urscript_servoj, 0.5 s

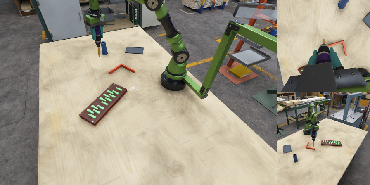R joints 21 27 -25 73 -17 91 -1, 386 -307 1013, 7 -9 -99, -95 -32 -4, 37. Camera 520 583 1430, -29 -63 -72, -91 41 1
servoj([0.3711, 0.4672, -0.4353, 1.2681, -0.2921, 1.5872, -0.0119])
rq_move(155)

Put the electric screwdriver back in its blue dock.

servoj([0.6245, 0.6205, -0.4572, 1.0386, -0.2391, 1.6625, -0.1956])
rq_move(183)
